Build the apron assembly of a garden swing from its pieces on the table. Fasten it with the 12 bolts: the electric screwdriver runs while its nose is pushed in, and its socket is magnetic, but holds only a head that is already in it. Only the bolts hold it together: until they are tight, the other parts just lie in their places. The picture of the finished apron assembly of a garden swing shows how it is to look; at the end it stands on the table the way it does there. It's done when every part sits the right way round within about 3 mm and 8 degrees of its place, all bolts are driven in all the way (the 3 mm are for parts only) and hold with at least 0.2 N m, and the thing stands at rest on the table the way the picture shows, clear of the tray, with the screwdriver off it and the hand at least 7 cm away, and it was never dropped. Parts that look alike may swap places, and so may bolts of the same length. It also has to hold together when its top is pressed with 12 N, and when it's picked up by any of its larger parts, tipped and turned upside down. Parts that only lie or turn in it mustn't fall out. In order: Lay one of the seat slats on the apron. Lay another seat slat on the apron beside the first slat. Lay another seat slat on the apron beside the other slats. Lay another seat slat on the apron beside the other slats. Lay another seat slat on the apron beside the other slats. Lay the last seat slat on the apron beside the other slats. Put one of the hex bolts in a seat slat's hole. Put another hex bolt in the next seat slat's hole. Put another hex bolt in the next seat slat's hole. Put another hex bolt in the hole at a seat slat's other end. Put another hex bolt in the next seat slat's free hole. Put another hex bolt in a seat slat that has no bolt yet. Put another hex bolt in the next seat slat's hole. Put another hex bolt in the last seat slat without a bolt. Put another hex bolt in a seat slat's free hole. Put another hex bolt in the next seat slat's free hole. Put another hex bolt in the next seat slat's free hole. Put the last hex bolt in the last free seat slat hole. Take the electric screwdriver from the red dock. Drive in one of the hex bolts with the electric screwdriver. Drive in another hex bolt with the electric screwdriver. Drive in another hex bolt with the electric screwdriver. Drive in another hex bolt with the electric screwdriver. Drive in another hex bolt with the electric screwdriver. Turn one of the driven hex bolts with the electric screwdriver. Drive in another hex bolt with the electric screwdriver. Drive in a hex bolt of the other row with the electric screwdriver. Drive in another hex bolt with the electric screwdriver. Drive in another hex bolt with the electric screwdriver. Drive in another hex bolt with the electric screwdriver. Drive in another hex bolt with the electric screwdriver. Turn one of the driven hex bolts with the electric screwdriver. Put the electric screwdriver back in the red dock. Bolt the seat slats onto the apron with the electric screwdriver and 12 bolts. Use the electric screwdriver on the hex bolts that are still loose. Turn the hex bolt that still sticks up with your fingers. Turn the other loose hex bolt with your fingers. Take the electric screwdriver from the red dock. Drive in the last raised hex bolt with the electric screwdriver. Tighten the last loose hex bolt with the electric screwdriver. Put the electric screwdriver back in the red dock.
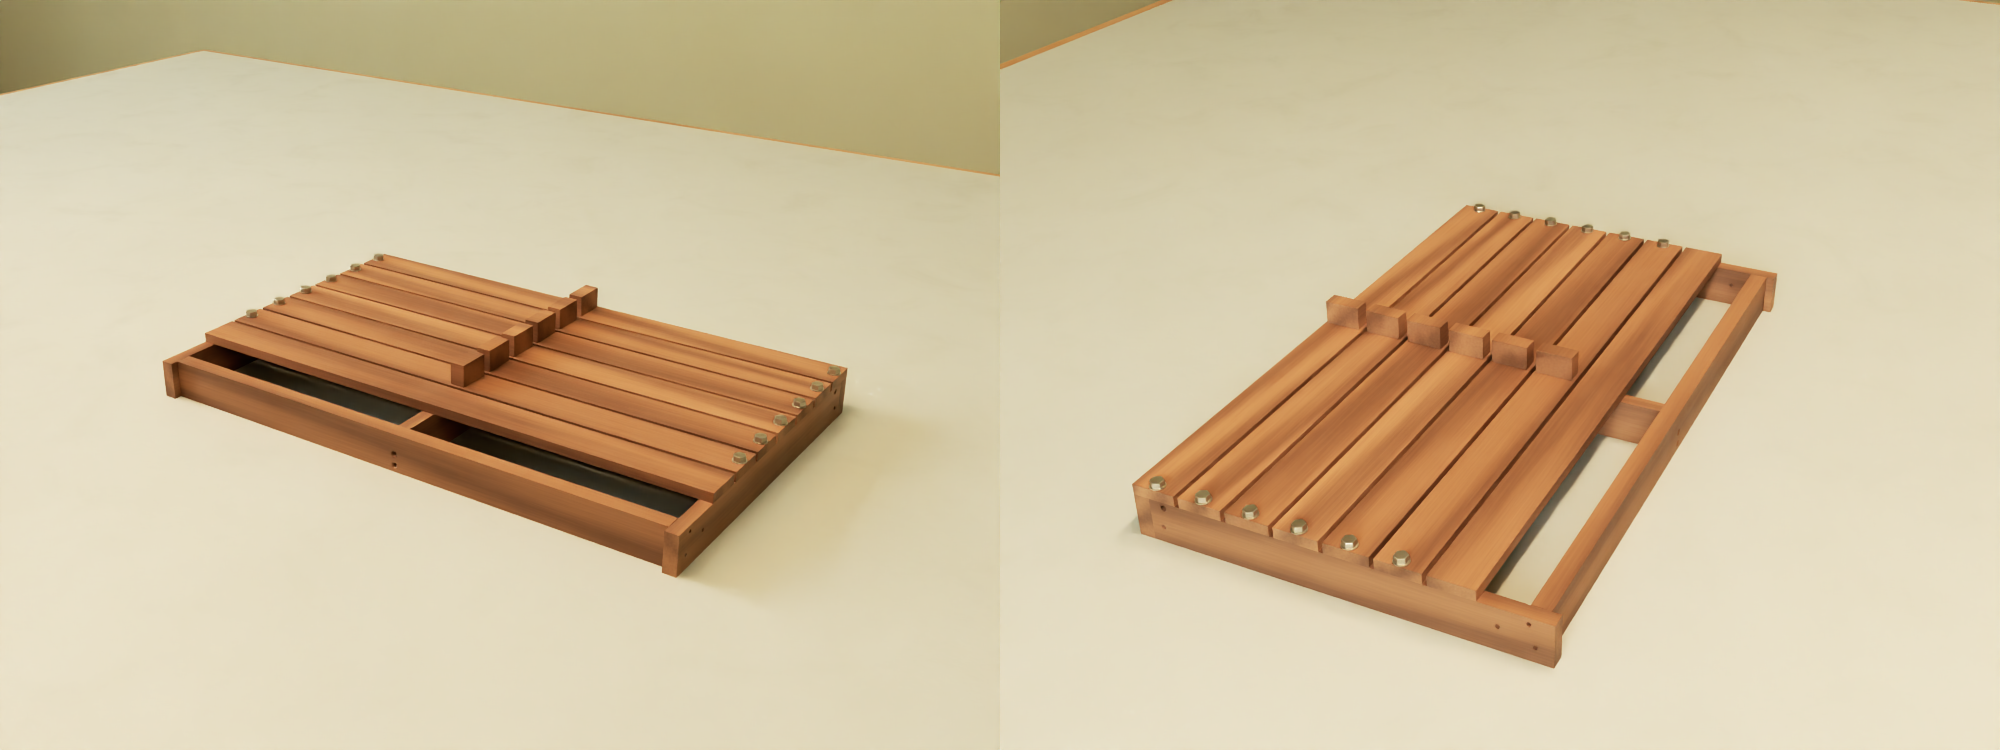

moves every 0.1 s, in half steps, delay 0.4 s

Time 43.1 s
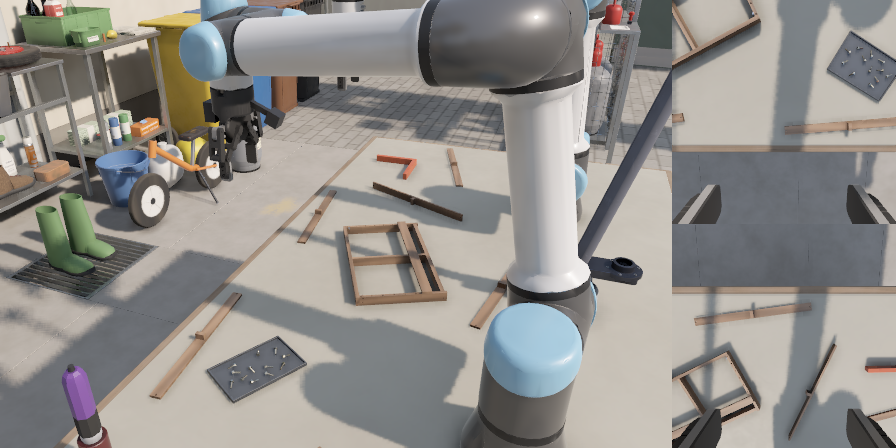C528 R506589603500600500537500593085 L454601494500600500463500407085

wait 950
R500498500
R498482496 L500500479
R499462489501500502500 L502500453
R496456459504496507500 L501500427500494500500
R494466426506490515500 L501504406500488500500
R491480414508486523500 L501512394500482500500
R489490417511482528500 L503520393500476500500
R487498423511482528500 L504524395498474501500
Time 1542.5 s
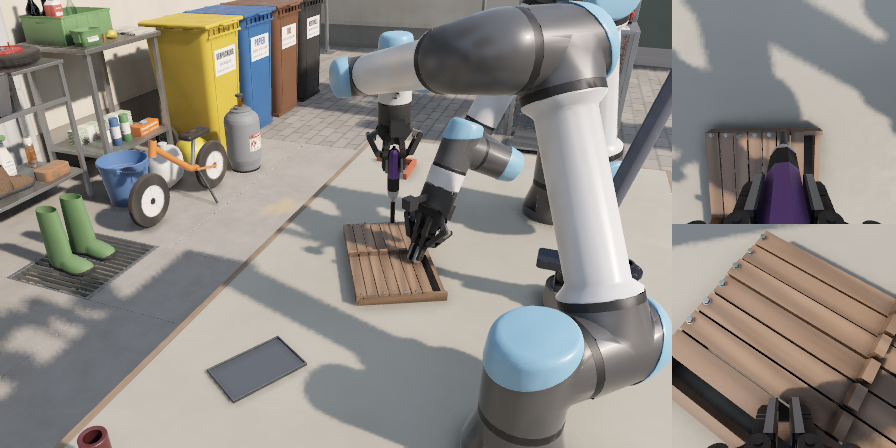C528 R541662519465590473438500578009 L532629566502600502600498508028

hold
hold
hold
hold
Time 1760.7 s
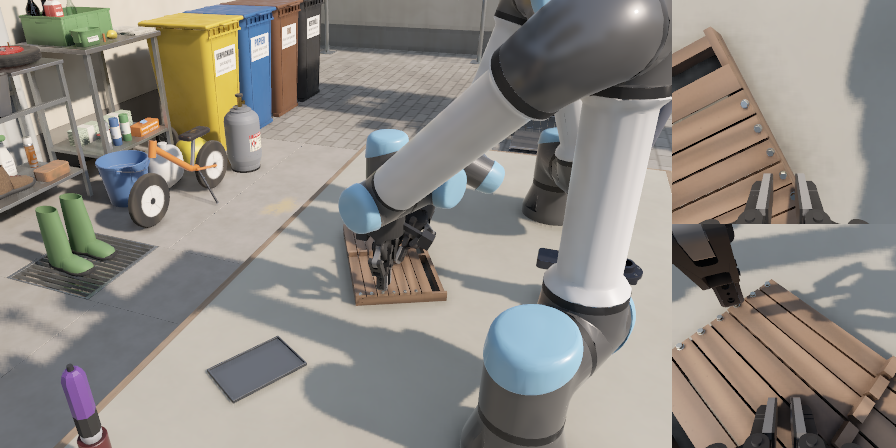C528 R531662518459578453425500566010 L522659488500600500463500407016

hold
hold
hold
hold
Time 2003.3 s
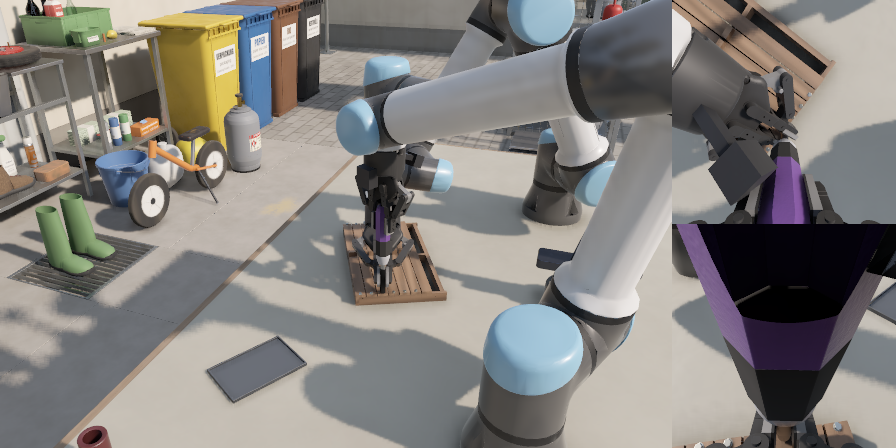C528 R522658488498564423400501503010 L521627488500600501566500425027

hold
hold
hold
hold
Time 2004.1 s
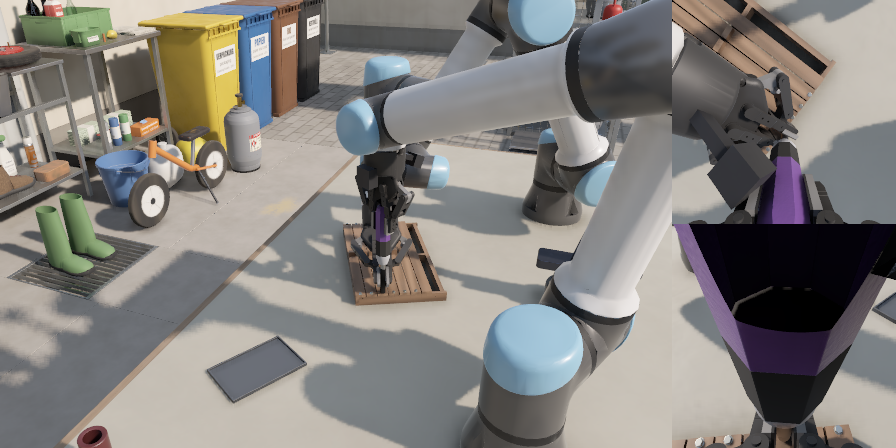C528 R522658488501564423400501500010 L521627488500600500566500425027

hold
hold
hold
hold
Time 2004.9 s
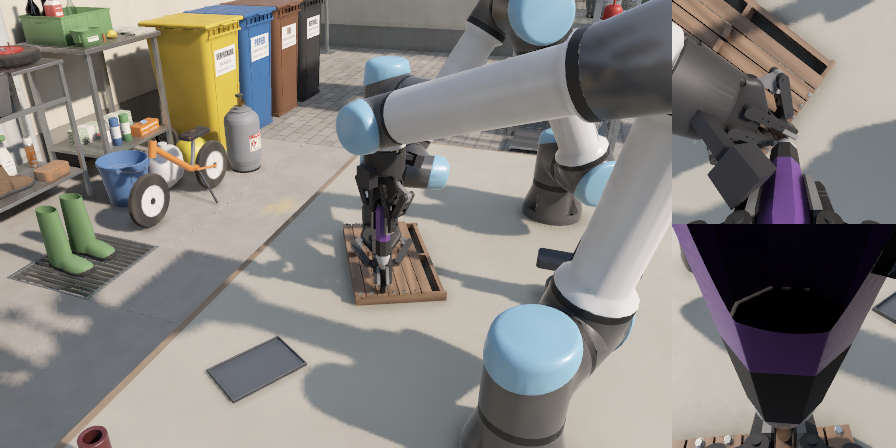C528 R522658488501564423400501500010 L521627488500600500566500425027

hold
hold
hold
hold
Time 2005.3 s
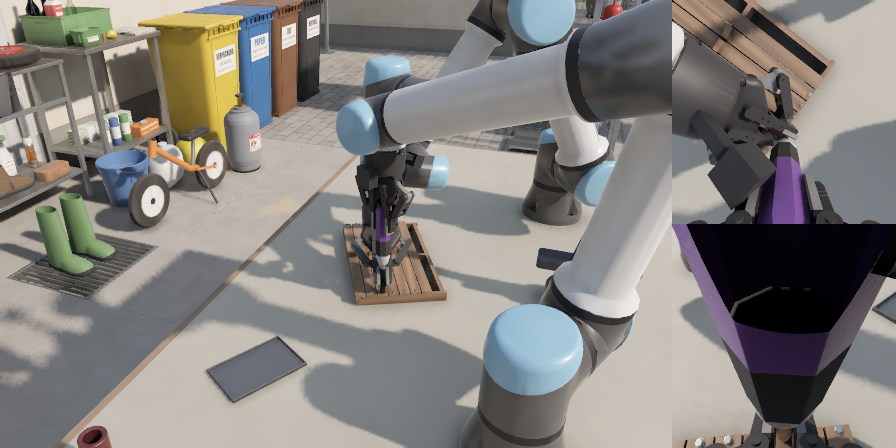C528 R522658488501564423400501500010 L521627488500600500566500425027

hold
hold
hold
hold
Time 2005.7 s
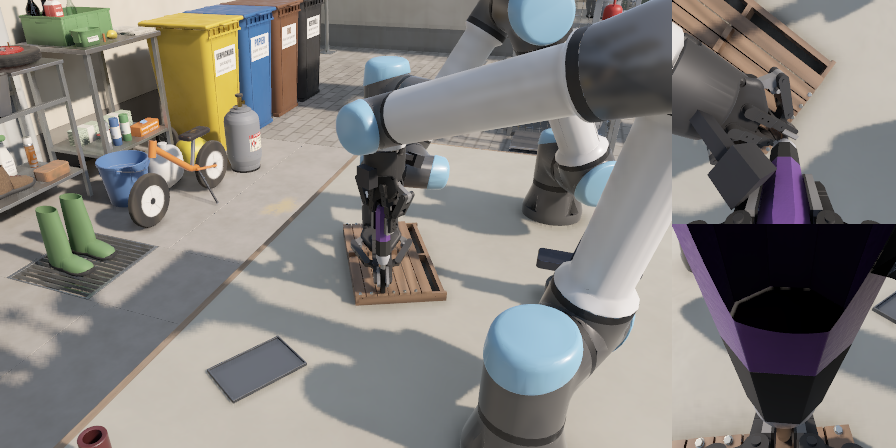C528 R522658488501564423400501500010 L521627488500600500566500425027

hold
hold
hold
hold
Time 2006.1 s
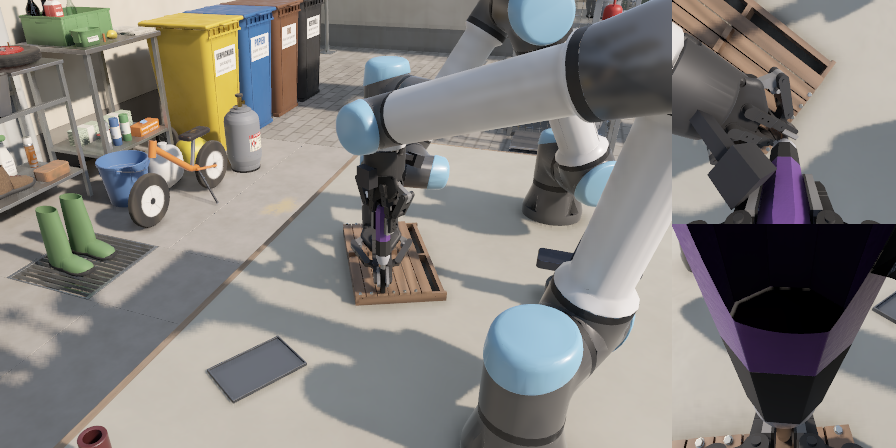C528 R522658488501564423400501500010 L521627488500600500566500425027

hold
hold
hold
hold
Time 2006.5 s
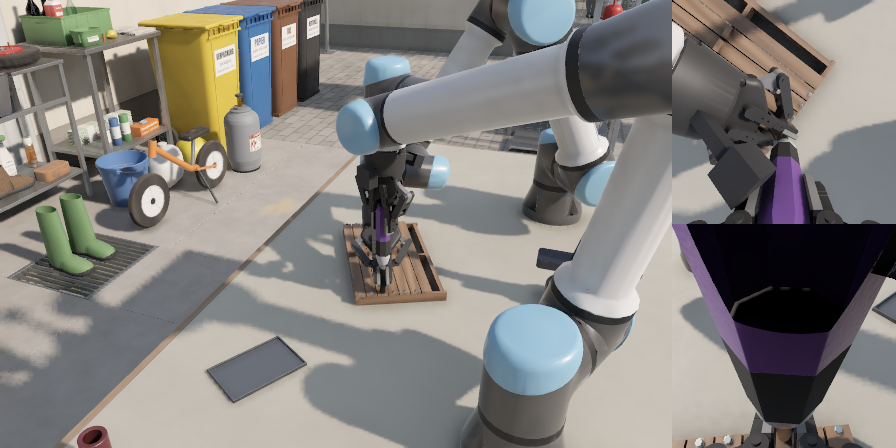C528 R522658488501564423400501500010 L521627488500600500566500425027

hold
hold
hold
hold
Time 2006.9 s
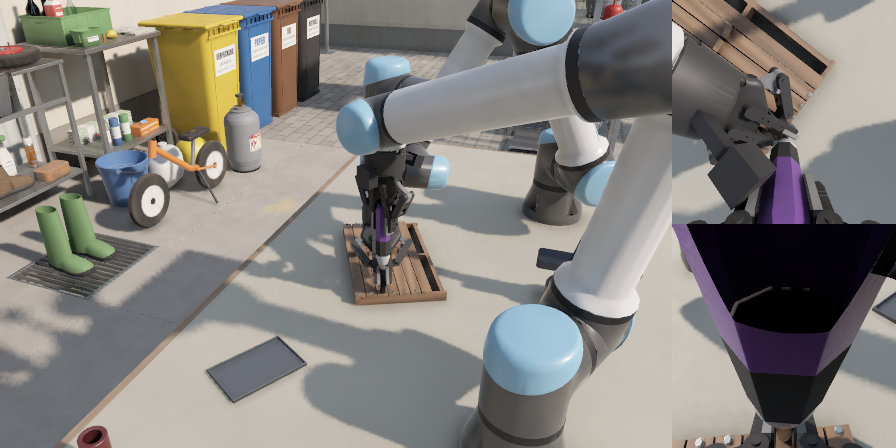C528 R522658488501564423400501500010 L521627488500600500566500425027

hold
hold
hold
hold
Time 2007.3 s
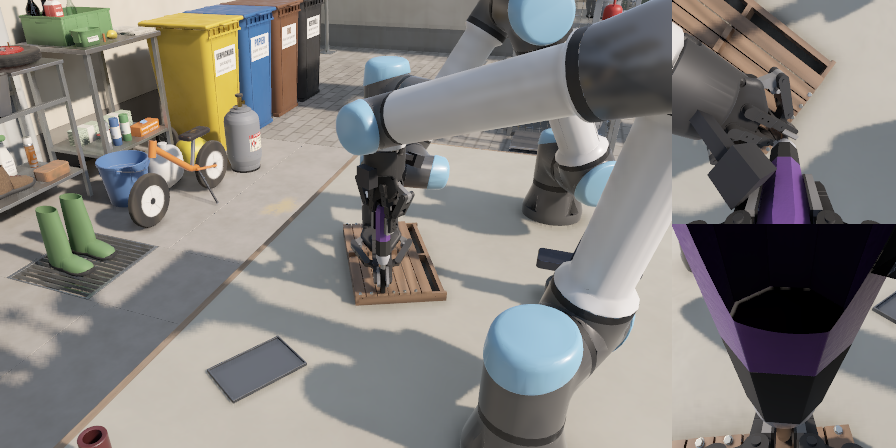C528 R522658488501564423400501500010 L521627488500600500566500425027

hold
hold
hold
hold
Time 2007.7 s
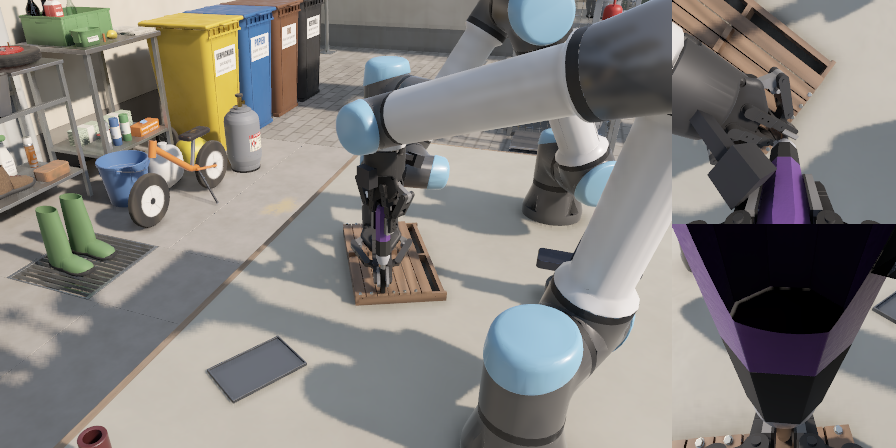C528 R522658488501564423400501500010 L521627488500600500566500425027

hold
hold
hold
hold
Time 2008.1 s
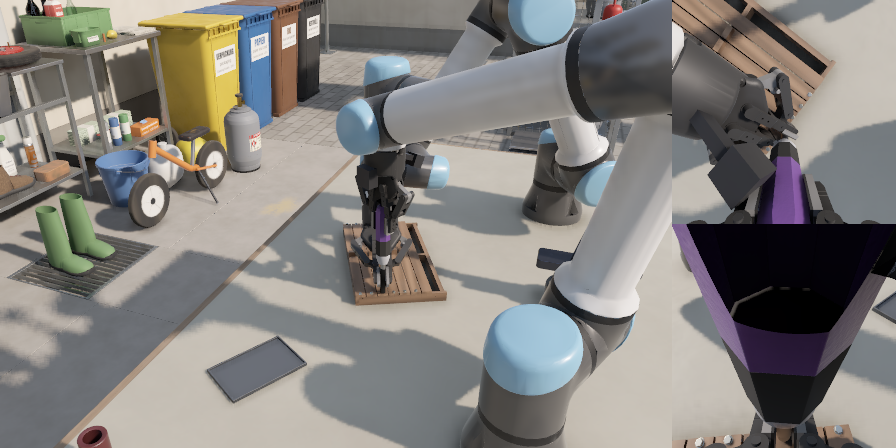C528 R522658488501564423400501500010 L521627488500600500566500425027

hold
hold
R501500502499500503518
hold
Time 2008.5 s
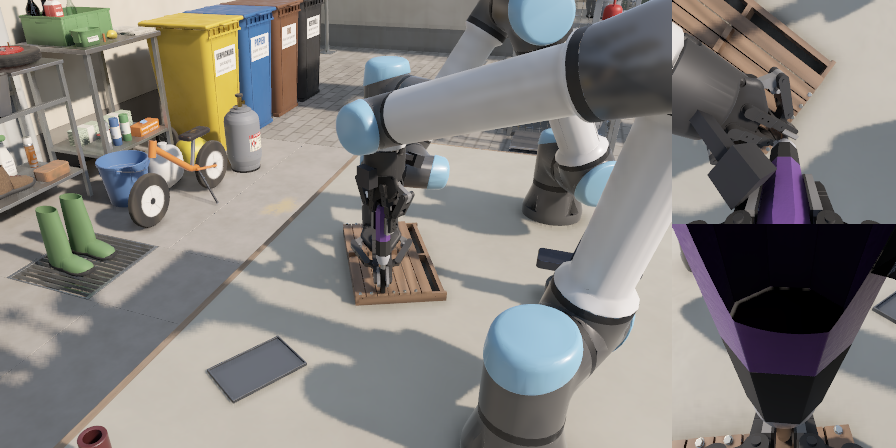C528 R522658488501564423400501500010 L521627488500600500566500425027

hold
hold
hold
R501490513
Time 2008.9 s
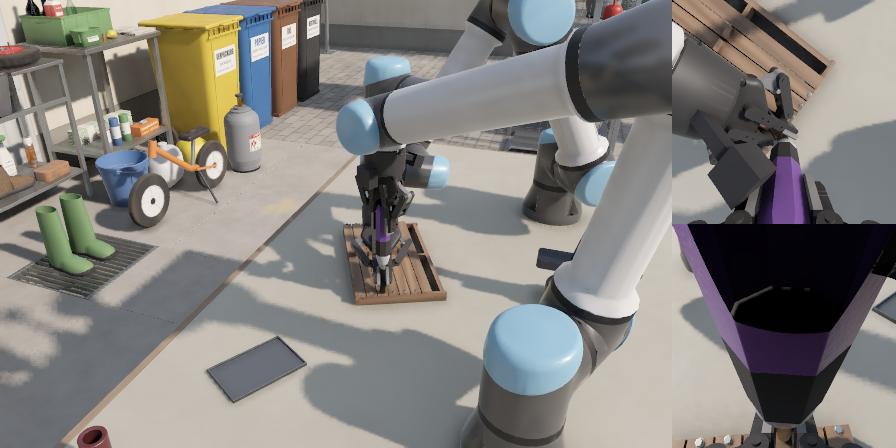C528 R522658488501564423400501500021 L521627488500600500566500425027

R501478536
R502470549504506500500
R506470553509518500500
R514474547513526499500
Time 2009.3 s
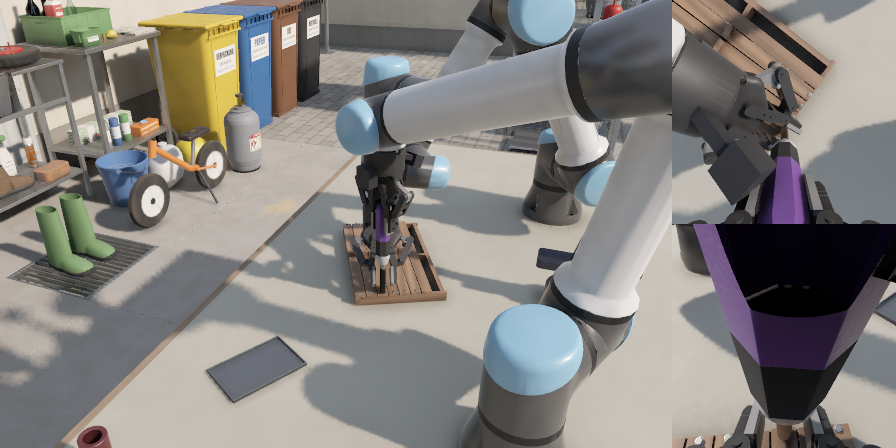C528 R522658488500564423400500500029 L521627488500600500566500425027

R520484537517532498500
R523490529517534498500
R525494525516534496500
R525498525518534495500
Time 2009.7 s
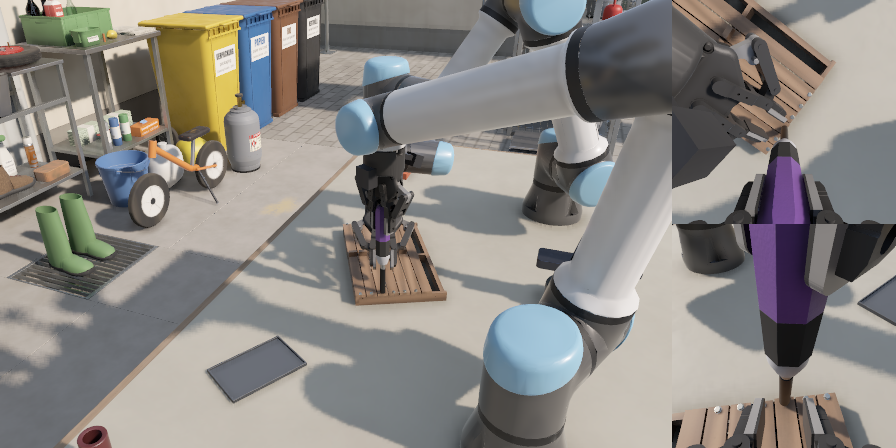C528 R523652499493567426400500509029 L521627488501600501566500425027

R524500528517536493481
R526498527515536494500
R528498526515534494500
R528500526516534491500
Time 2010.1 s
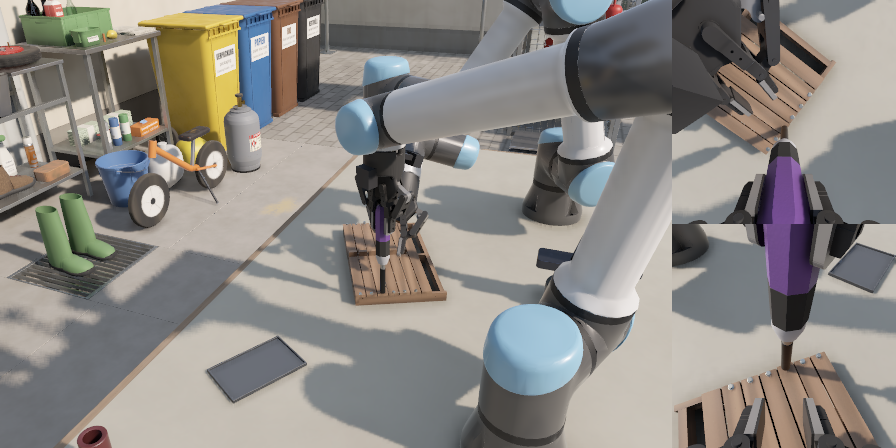C528 R528650505478575438406500533029 L521627488501600500566500425027

R528504526515536490500
R526504527514536488500
R526504527514534488500
R525516521510526490500
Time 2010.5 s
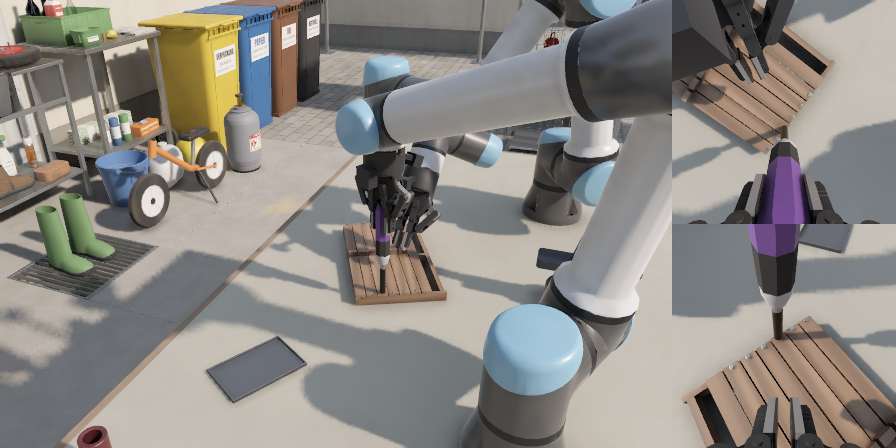C528 R534649511468583454417499556009 L521627488501600500566500425027

R519530514506514494500
R511526508
R504512503
hold
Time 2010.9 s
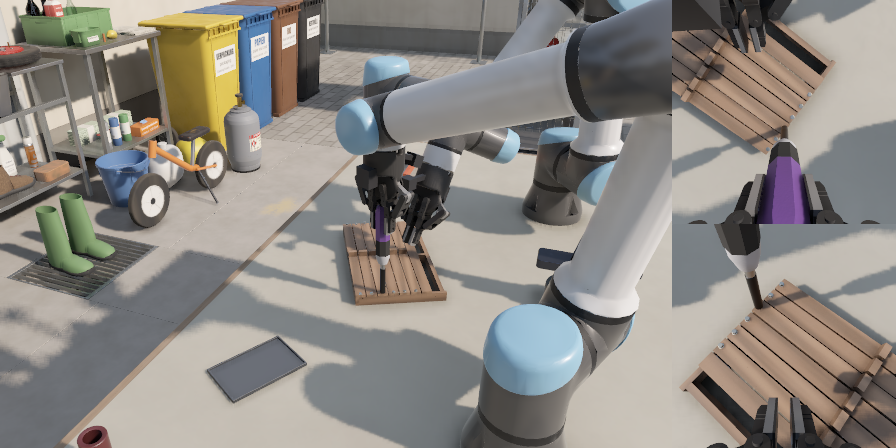C528 R540650517465589470434499575009 L521627488501600500566500425027

hold
hold
hold
hold
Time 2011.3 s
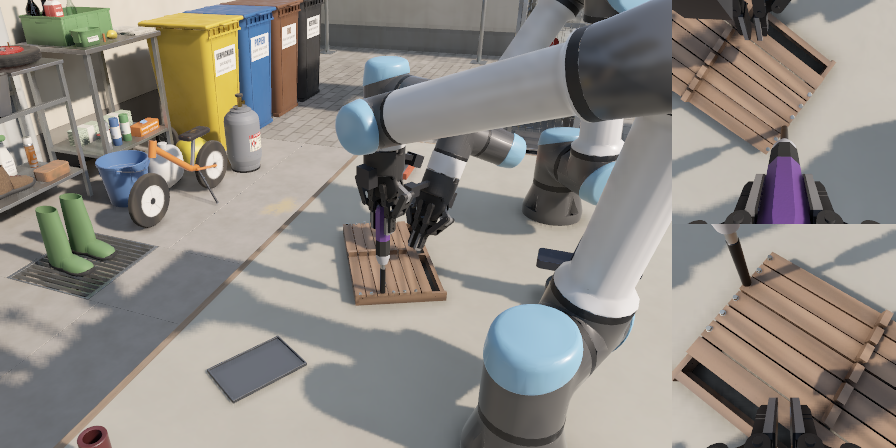C528 R542655518466590473437499578009 L521627488500600500566500425027

hold
hold
hold
hold
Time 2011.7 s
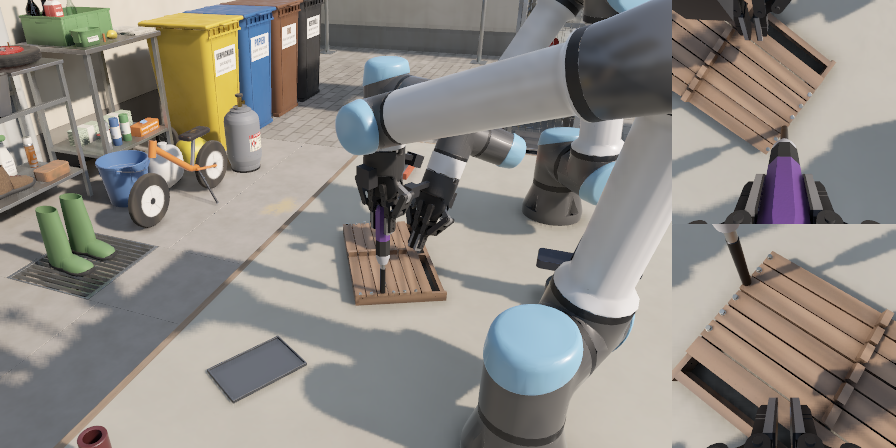C528 R542655518466590473437499578009 L521627488500600500566500425027

hold
hold
hold
hold
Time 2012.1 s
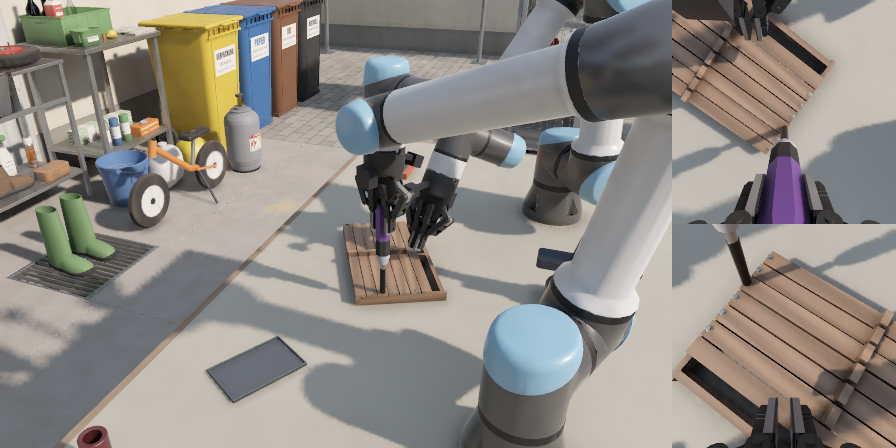C528 R542655518466590473437499578009 L521627488501600500566500425027

hold
hold
hold
hold
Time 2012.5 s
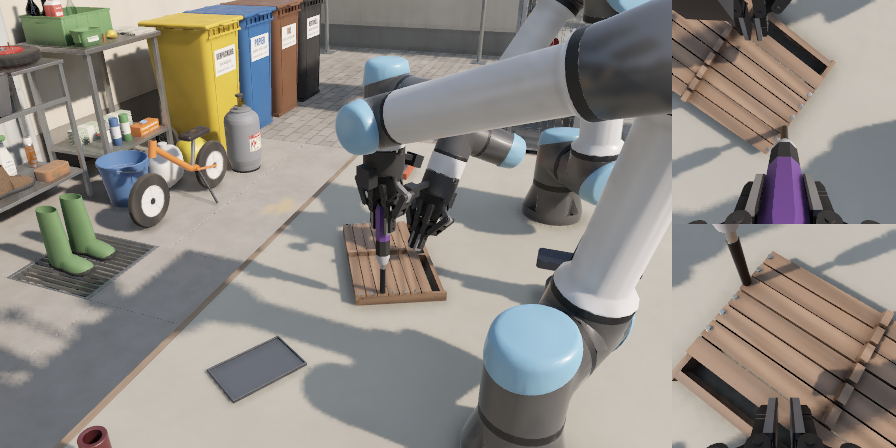C528 R542655518466590473437499578009 L521627488501600500566500425027

hold
hold
hold
hold
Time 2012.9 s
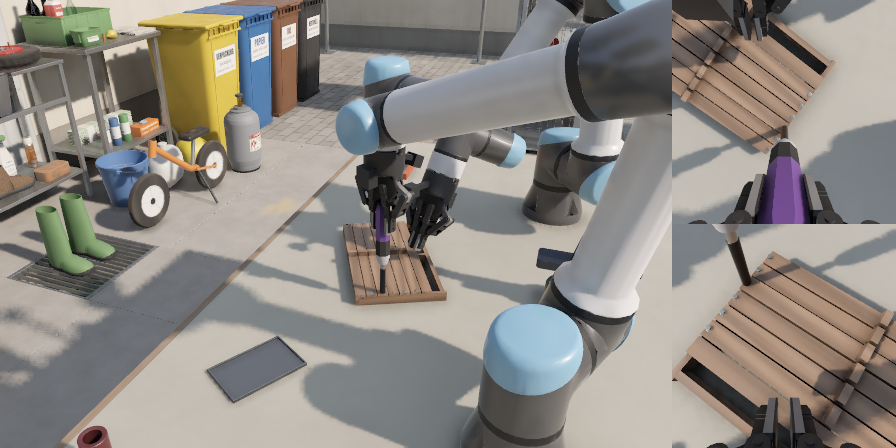C528 R542655518466590473437499578009 L521627488500600500566500425027

R500504500
R500508500
R500512500
R500512500
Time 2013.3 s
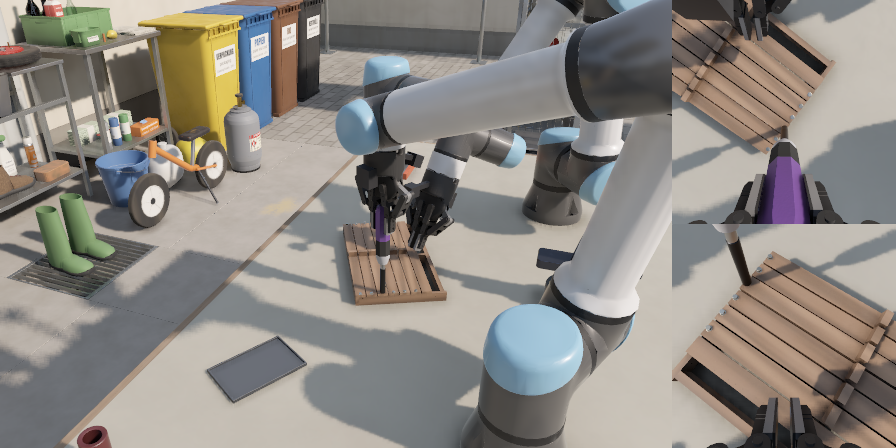C528 R542655518466590473437499578009 L521627488500600500566500425027

R501512502
R501510502
R498512501
R498512501500502500500
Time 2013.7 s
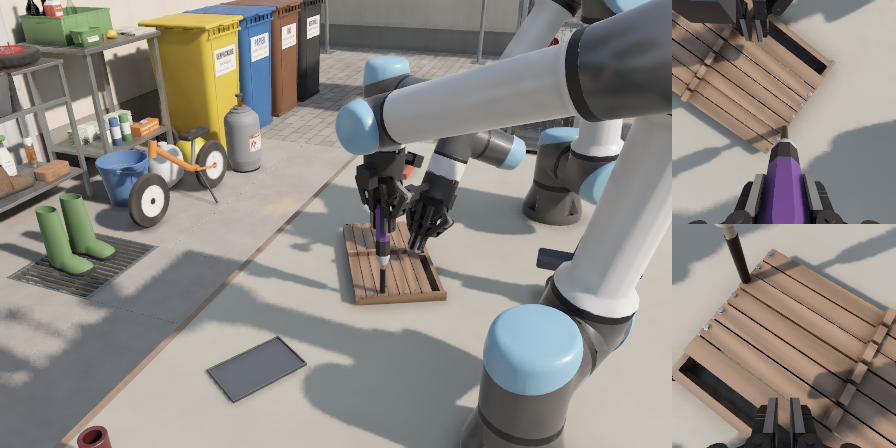C528 R542657518466590473437499578009 L521627488500600500566500425027

R500512500
R500510500
R501510502
R501508502
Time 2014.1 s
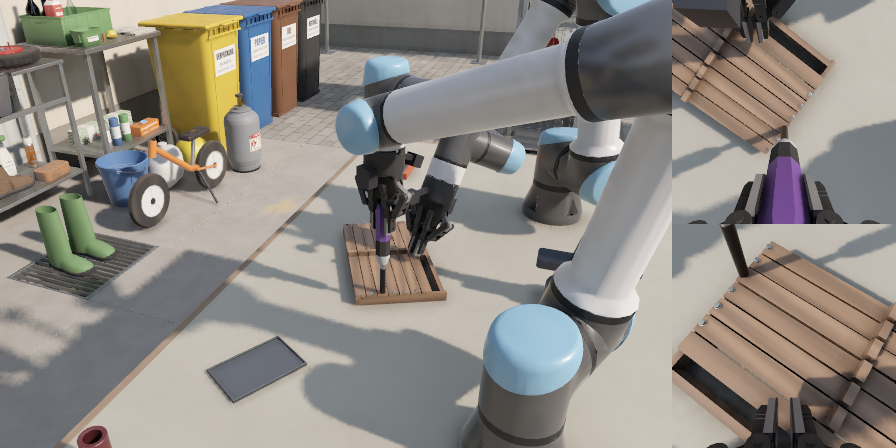C528 R542659519466590473437499578009 L521627488501600500566500425027

R500506500
R500506500
hold
R500504500
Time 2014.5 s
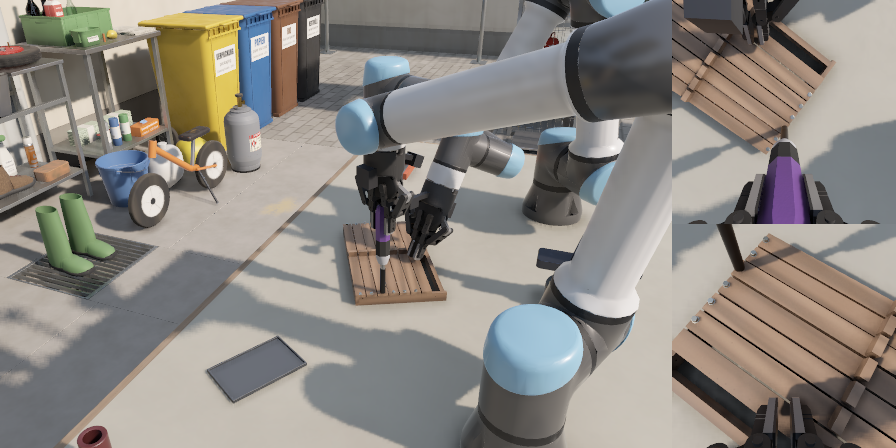C528 R542661519466590474438499578009 L521627488500600500566500425027

R500506500
R500500500 L500498500500500500500
hold
hold
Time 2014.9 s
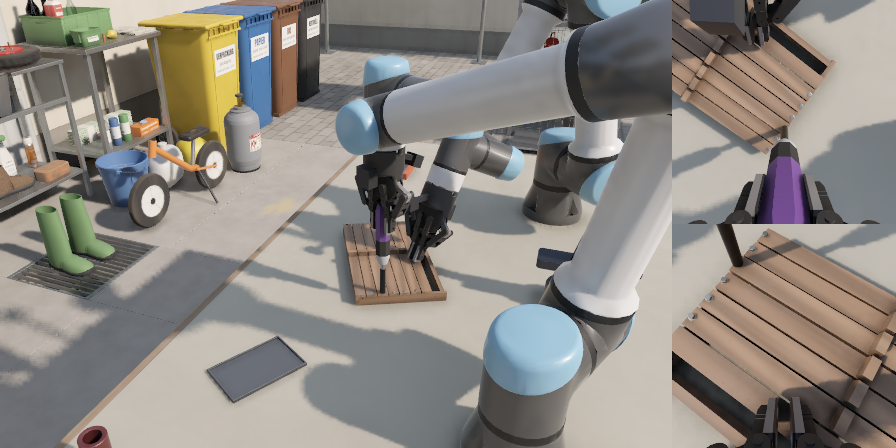C528 R542662519466590474438499578009 L521627488501600500566500425027

hold
hold
hold
hold
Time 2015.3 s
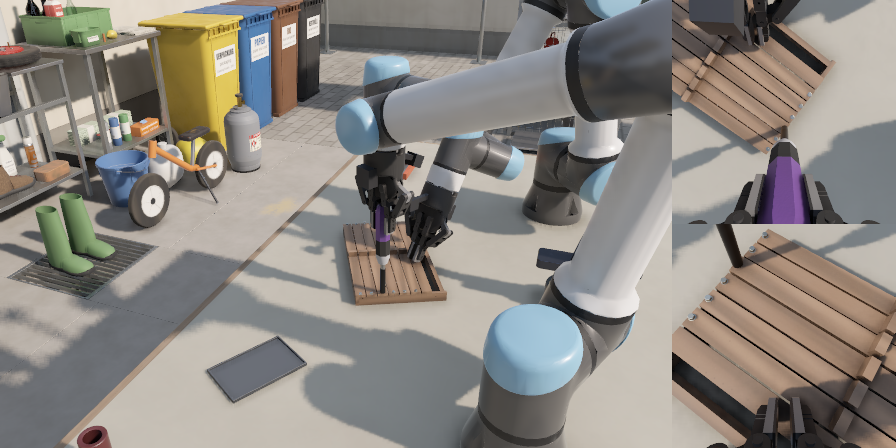C528 R542662519466590474438499578009 L521627488501600500566500425027

hold
hold
R500502500
R500506500
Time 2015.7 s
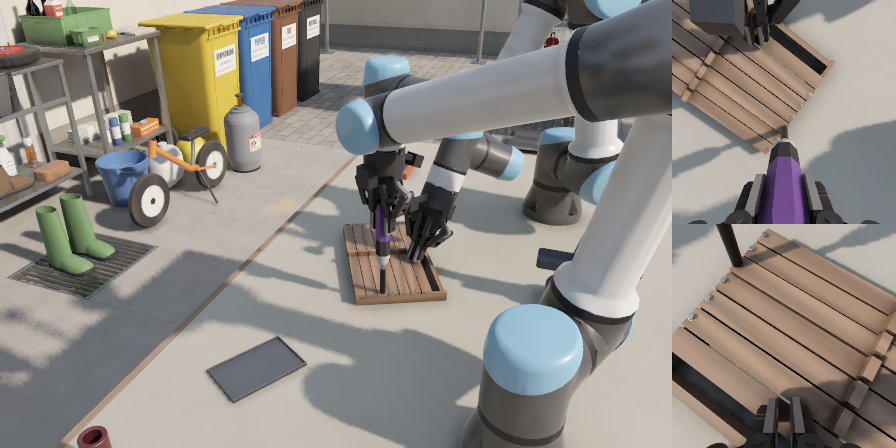C528 R542662519466590474438499578009 L521627488501600500566500425027

R500512500
R500514500
R500516500
hold
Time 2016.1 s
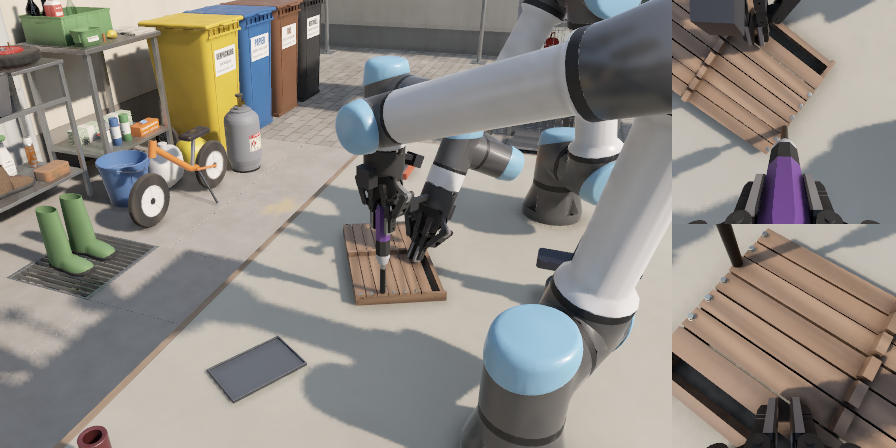C528 R542662519466590474438499578009 L521627488501600500566500425027

hold
hold
hold
hold
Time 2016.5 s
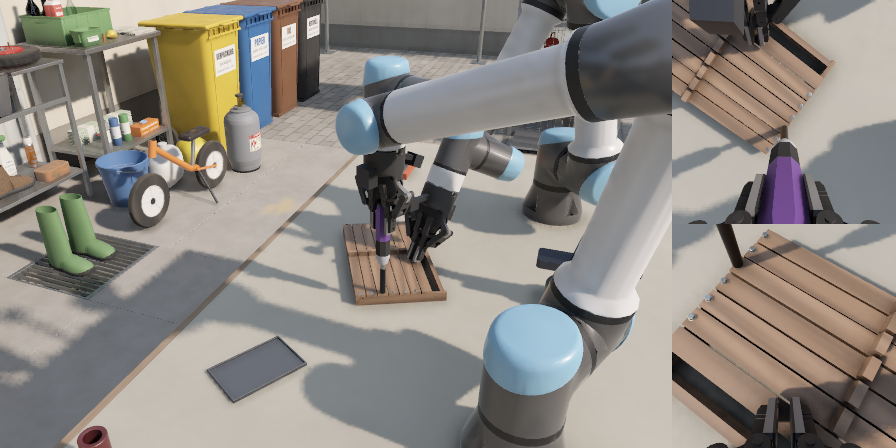C528 R542662519465590473438499578009 L521627488500600500566500425027

hold
hold
hold
hold
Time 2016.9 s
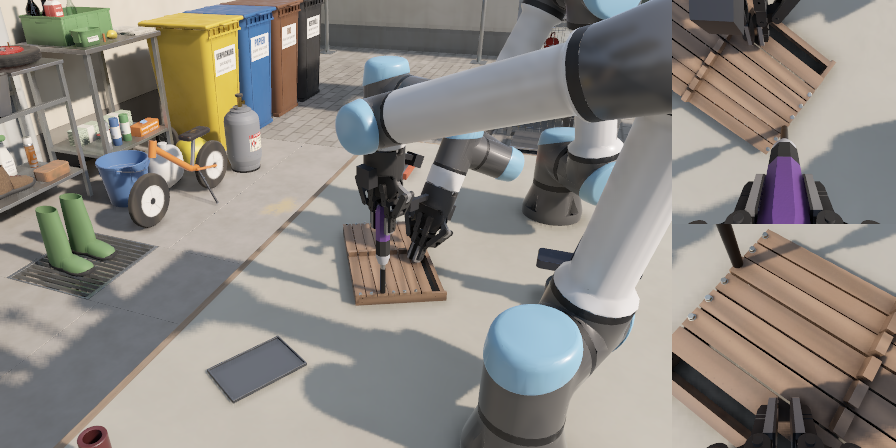C528 R542662519465590473438499578009 L521627488501600500566500425027

hold
hold
hold
hold
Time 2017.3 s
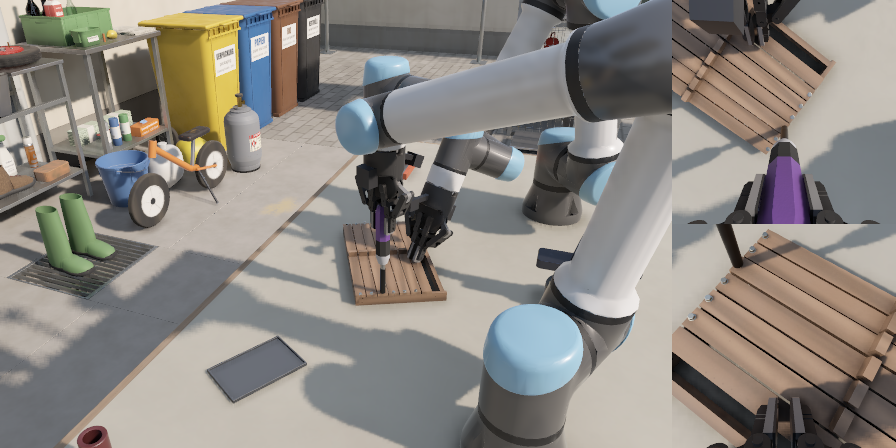C528 R542662519465590473438499578009 L521627488501600500566500425027

hold
hold
hold
hold
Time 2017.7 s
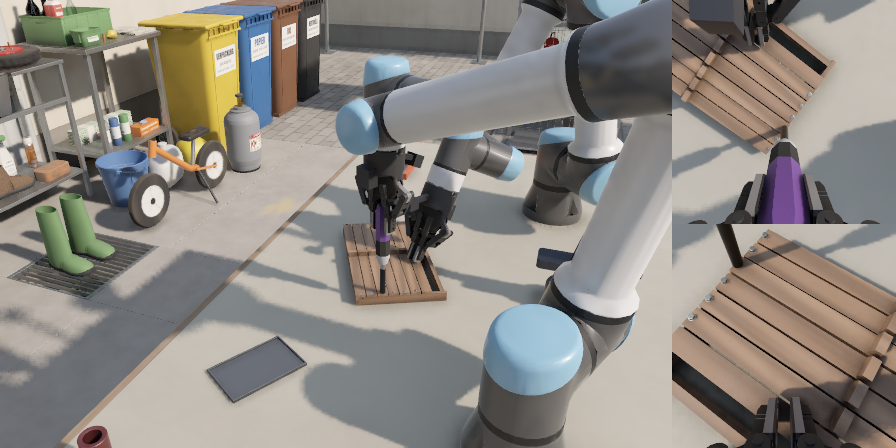C528 R542662519465590473438499578009 L521627488500600500566500425027

hold
hold
hold
hold
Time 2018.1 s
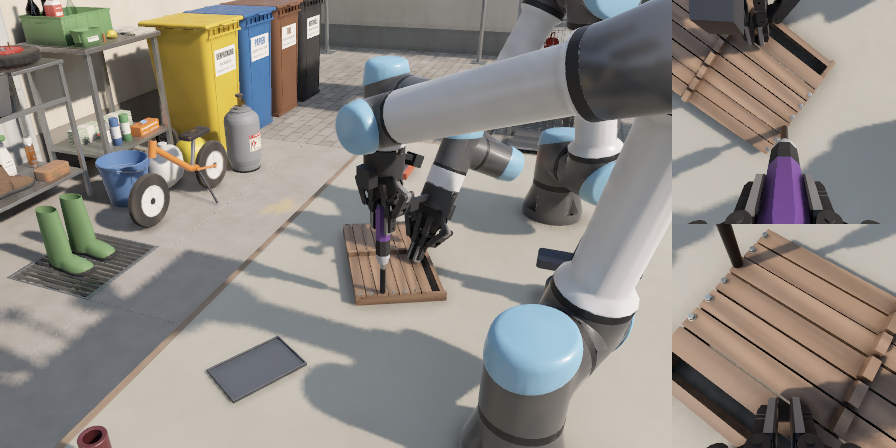C528 R542662519465590473438499578009 L521627488501600500566500425027

hold
hold
hold
hold
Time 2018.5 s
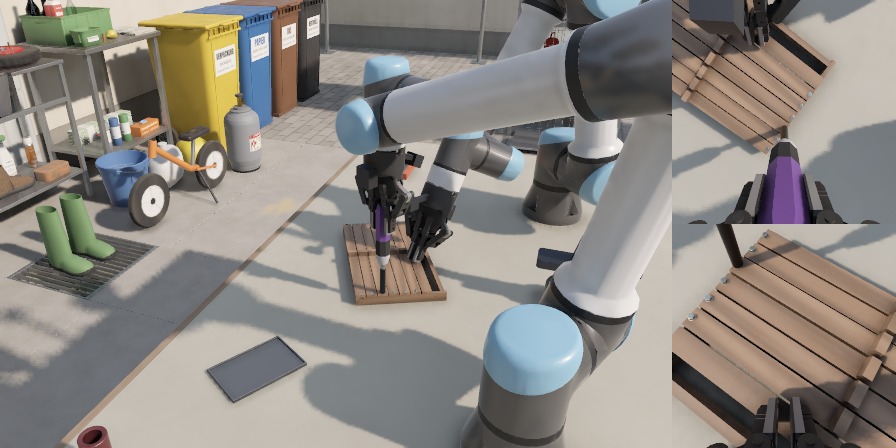C528 R542662519465590473438499578009 L521627488500600500566500425027

hold
hold
hold
hold
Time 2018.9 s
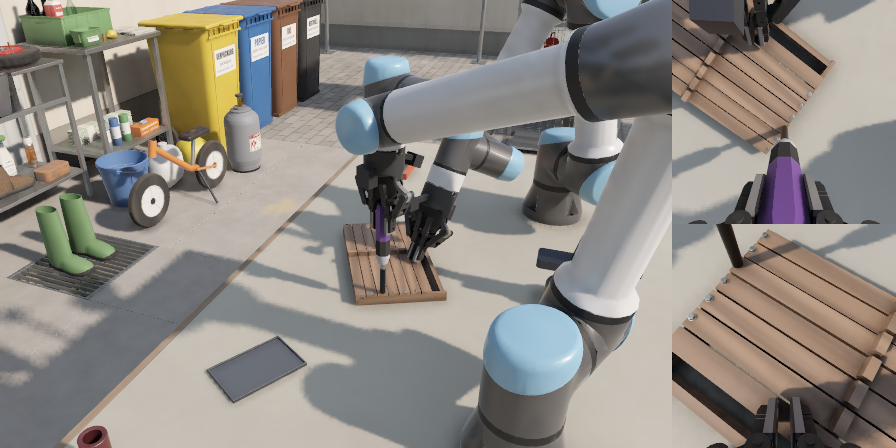C528 R542662519465590473438499578009 L521627488501600500566500425027

hold
hold
hold
hold
